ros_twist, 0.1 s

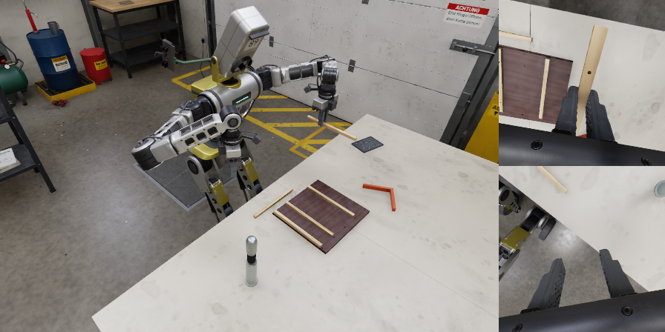R 329 -292 303, 0 0 -100, 76 -65 0, 44. L 403 189 302, 1 1 -100, 11 99 1, 11. Base. Camera 929 -897 1011, -51 59 -63, 76 65 0

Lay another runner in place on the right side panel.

right_twist: {linear: {x: 0.000, y: 0.000, z: 0.000}, angular: {x: 0.00, y: 0.00, z: 0.00}}
right_gripper: {position: 0.044}
left_twist: {linear: {x: 0.080, y: -0.061, z: -0.152}, angular: {x: 0.00, y: 0.00, z: 0.00}}
left_gripper: {position: 0.000}
cmd_vel: {linear: {x: 0.000, y: 0.000}, angular: {z: 0.00}}
